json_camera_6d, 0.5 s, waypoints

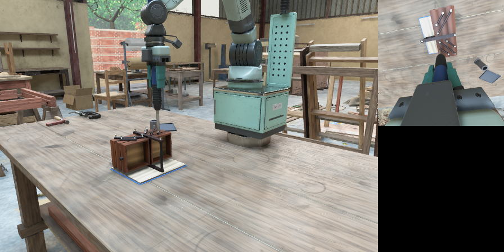R -109 -142 937, 1 97 25, -72 -17 68, 31. Camera 389, -1 -97 -26
{"arm": {"position": [-0.109, -0.142, 0.937], "rotation": [-0.698, 0.192, -0.690, -0.716, -0.168, 0.677], "gripper": 0.031}}

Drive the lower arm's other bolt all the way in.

{"arm": {"position": [-0.109, -0.143, 0.937], "rotation": [-0.697, 0.191, -0.691, -0.716, -0.168, 0.677], "gripper": 0.000}}
